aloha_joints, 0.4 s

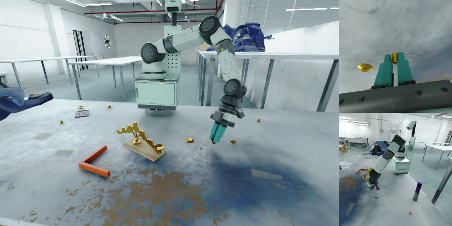R joints -71 69 -30 85 10 37 99, 392 329 43, 25 -30 -92, 77 64 0, 14. Camera 1032 231 401, -92 -14 -36, -15 99 0
[-1.240, 1.196, -0.525, 1.492, 0.177, 0.640, 1.719, 0.15]

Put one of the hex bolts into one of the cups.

[-1.412, 1.354, -0.683, 1.383, 0.113, 0.783, 1.908, 0.12]
